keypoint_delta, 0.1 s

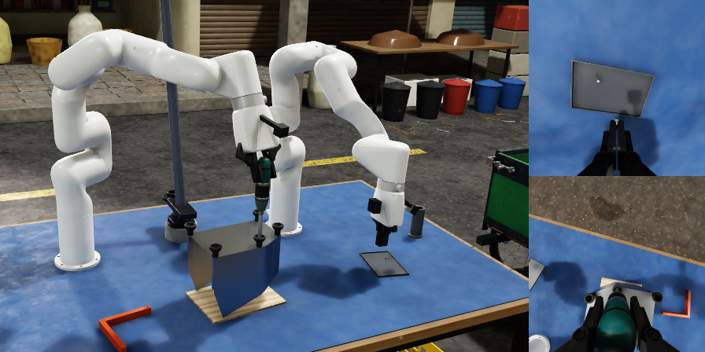R 21 504 1440, 26 92 -28, -74 1 -67, 34. L 380 785 1700, -4 100 -6, 41 -4 -91, 2. Camera 882, 2 34 94, 100 -5 0

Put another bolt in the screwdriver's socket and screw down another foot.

R500500500475500477525500523 L497465501484498495495499489
